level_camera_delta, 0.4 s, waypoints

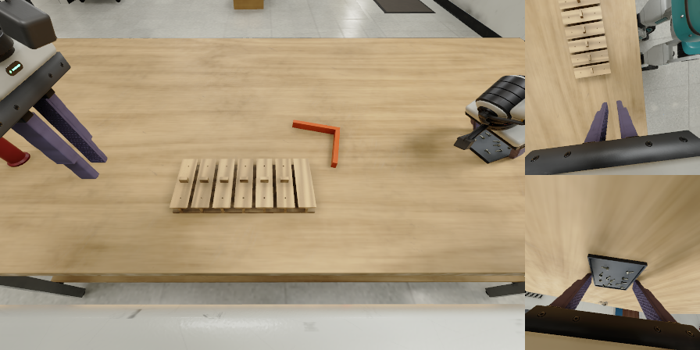R 627 414 407, 70 67 25, -33 0 94, 95. L -269 263 207, 0 100 0, 0 0 -100, 21. Base. Camera 431, 0 82 58, 100 0 0

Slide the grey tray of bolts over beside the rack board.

R424497471500497501475 L500501500500499500500 B501500500
